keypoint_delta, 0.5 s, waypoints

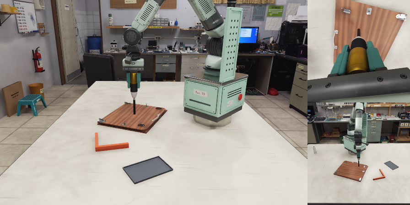R -92 287 1074, 0 100 0, -100 0 -2, 34. Camera 487, 0 33 94, 100 -1 0

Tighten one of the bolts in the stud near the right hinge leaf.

R452506455466500497534500499
